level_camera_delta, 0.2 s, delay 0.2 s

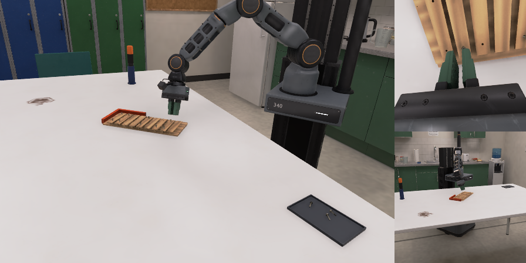R -80 416 1108, -8 94 -32, -95 2 30, 10. Base. Camera 469, 1 41 91, 100 -3 0

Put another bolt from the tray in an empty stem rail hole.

R546492445497525479511 B500500500
